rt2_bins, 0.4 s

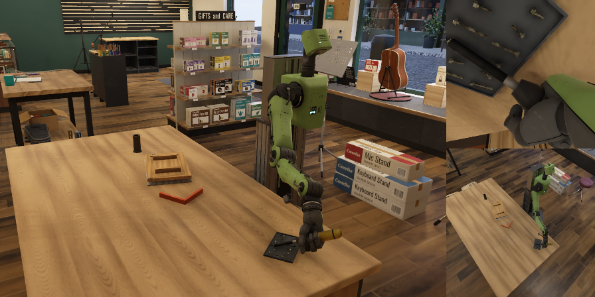R 706 -556 57, 64 -77 -3, 26 25 -93, 0, tips 35 63 103, 20 37 69, 6 36 68, -9 33 62. Base. Camera 1438 -1302 750, -80 49 -34, 51 86 1

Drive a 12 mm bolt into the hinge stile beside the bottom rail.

0 126 128 128 129 128 128 255 128 128 128 128 128 128 128 128 128 128 128 128 128 128 128
